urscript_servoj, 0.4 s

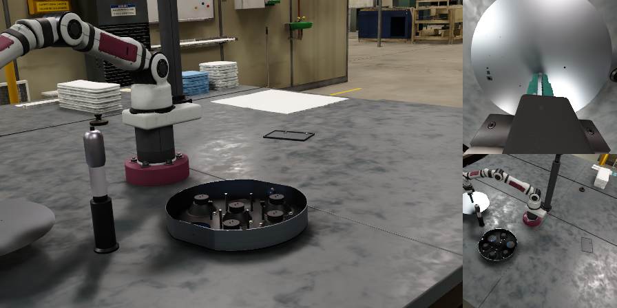R joints 70 62 49 -26 80 121, 182 -522 84, -4 -3 -100, 52 85 -5, 7. Camera 1169 -741 435, -73 63 -27, 66 75 -5
servoj([1.2135, 1.0877, 0.8617, -0.4454, 1.3973, 2.1039])
rq_move(232)

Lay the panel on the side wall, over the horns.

servoj([1.1844, 0.9078, 0.8438, -0.5420, 1.6564, 1.7740])
rq_move(255)
